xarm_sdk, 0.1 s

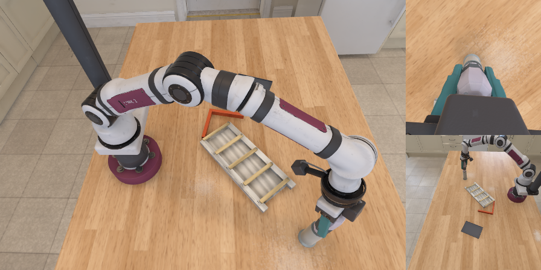R 523 -239 908, 15 -17 -97, -74 -67 1, 33. Camera 282 -392 1489, -7 57 -82, 100 3 -6
arm.set_servo_cartesian([522.9, -239.5, 908.3, 179.5, -13.2, -47.5])
arm.set_gripper_position(351)

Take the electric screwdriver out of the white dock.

arm.set_servo_cartesian([522.8, -238.7, 908.2, 179.8, -13.0, -47.5])
arm.set_gripper_position(244)
